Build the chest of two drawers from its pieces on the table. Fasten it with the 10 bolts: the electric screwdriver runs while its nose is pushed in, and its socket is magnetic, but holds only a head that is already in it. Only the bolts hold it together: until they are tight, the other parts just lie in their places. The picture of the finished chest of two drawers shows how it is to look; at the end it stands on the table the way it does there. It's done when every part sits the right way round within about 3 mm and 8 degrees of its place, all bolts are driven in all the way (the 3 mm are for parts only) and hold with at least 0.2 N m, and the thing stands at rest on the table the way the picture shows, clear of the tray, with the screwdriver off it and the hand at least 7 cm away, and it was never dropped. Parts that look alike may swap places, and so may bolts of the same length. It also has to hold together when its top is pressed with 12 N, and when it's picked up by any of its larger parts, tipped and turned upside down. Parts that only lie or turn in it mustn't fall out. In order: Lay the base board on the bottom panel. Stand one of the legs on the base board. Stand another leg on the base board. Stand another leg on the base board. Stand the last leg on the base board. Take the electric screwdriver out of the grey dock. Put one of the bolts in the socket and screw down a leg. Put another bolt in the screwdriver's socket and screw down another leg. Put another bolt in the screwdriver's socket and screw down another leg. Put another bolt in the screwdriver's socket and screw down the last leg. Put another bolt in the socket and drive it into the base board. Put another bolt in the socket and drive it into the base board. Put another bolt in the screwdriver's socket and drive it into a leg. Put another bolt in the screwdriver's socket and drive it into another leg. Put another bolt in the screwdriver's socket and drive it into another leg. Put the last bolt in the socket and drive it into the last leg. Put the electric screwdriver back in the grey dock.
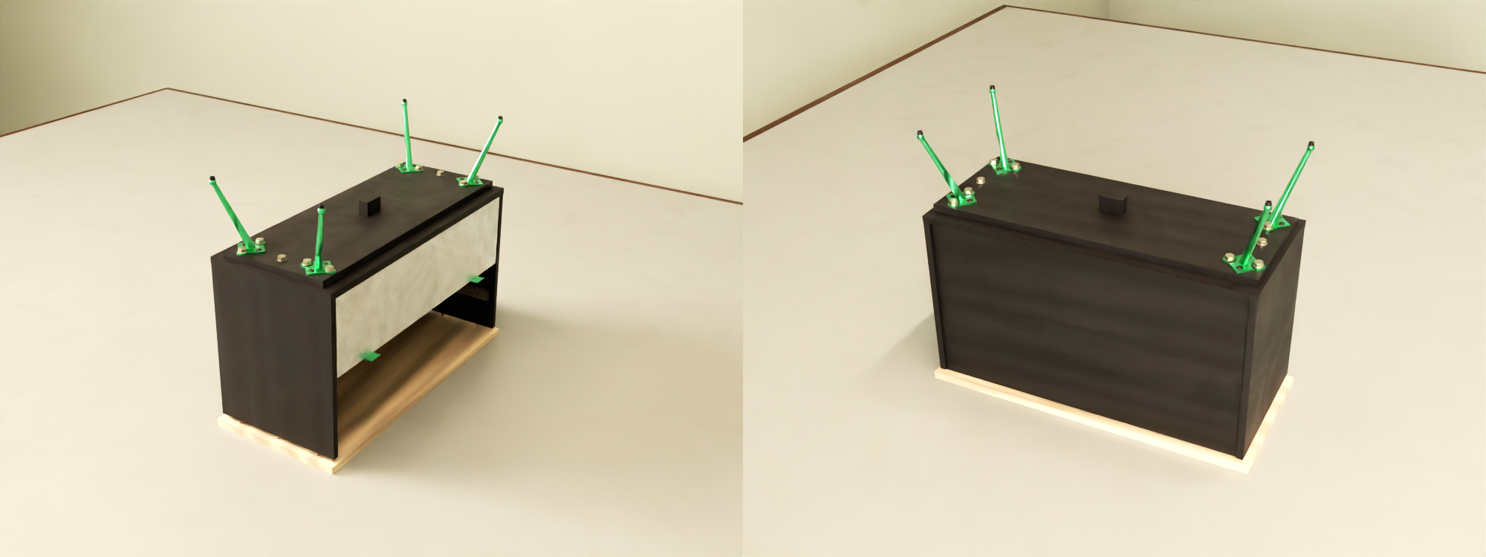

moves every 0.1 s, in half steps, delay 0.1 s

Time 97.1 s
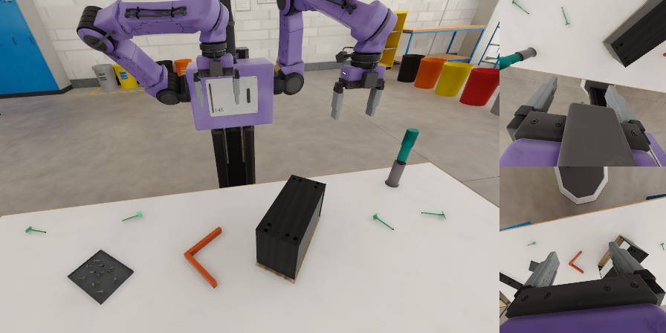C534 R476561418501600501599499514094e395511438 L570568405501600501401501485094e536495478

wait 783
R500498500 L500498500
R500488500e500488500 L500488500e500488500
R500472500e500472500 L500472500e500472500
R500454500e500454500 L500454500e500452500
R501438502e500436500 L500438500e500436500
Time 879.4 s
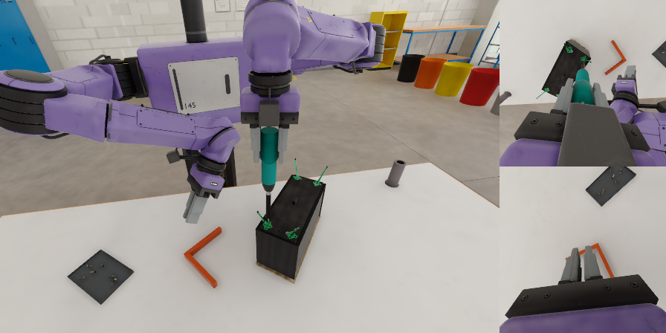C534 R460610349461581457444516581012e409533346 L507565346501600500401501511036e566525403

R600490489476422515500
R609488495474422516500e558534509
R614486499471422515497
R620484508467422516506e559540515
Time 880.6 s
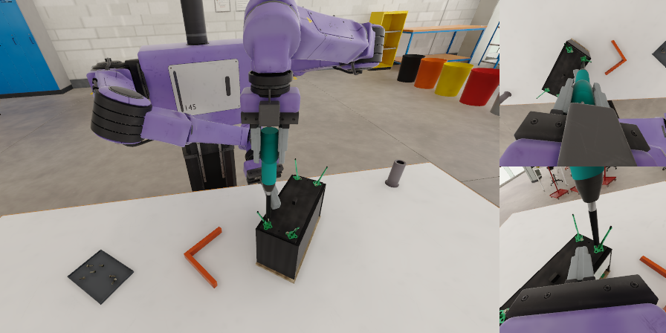C534 R514603352528542414405503470000e439542354 L507565346501600500401501511036e566525403

R524532496
R511528494
R504518494
hold
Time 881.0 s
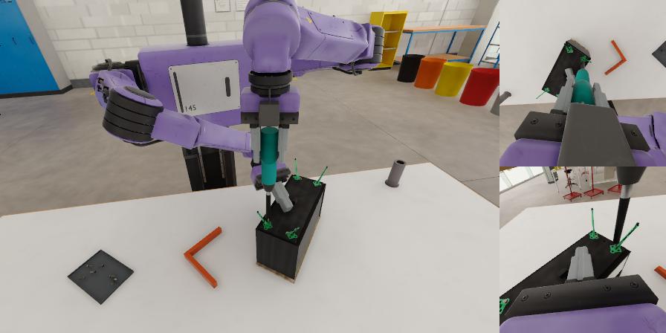C534 R520607352536538415408499460000e443544356 L507565346501600500401501511036e566525403

R497506499502500499500
hold
hold
hold
hold
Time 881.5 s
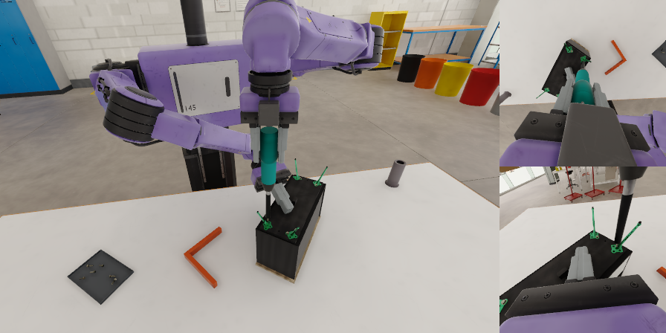C534 R521608352537537415408499460000e443544357 L507565346501600500401501511036e566525403

hold
hold
hold
hold
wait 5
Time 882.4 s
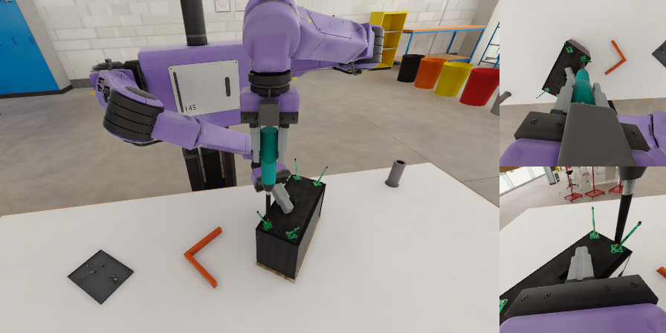C534 R521608352537537415408499460000e443544357 L507565346501600500401501511036e566525403

hold
hold
hold
hold
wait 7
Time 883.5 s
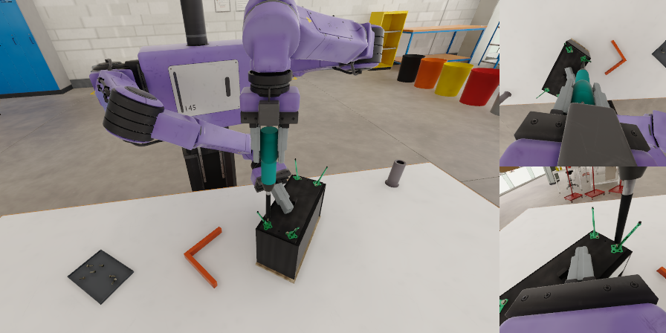C534 R521608352537537415408499460000e443544356 L507565346501600500401501511036e566525403

hold
hold
hold
hold
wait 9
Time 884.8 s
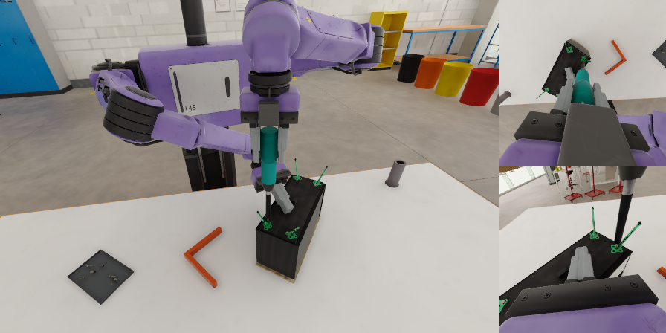C534 R521608352537537415408499460000e443544356 L507565346501600500401501511036e566525403

hold
hold
hold
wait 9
L503502501
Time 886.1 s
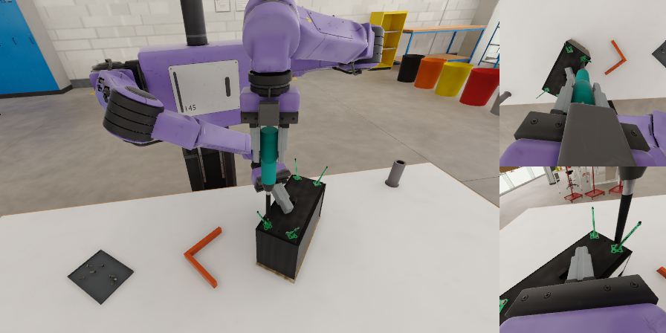C534 R521608352537537415408499460000e443544356 L507565346501600500401501511036e566525403

L504508505
L506512506
R500506500 L504512505
L503508501
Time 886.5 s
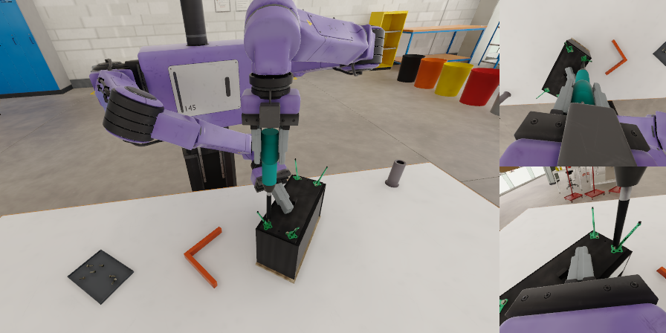C534 R521608352537537415408499460000e443544356 L507566347501600500401501511036e567526404

L501504497
L499502498
L501500502
L499500503
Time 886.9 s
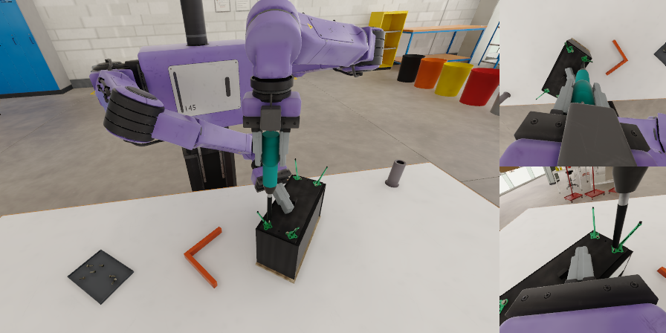C534 R521608352537537415408499460000e443544357 L508567347501600500401501511036e567527404

L499498503
L497498499
L501498497
hold
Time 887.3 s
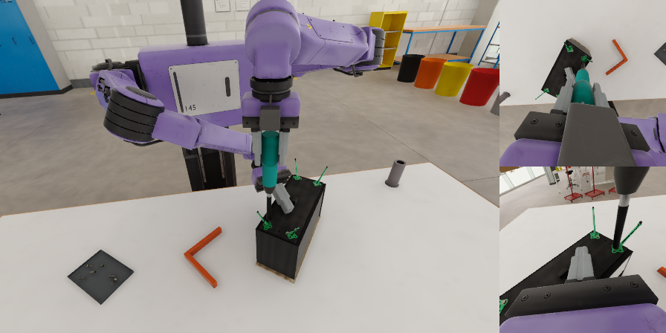C534 R521608352537537415408499460000e443544357 L507567347501600500401501511036e567526404

L503500501
hold
hold
hold
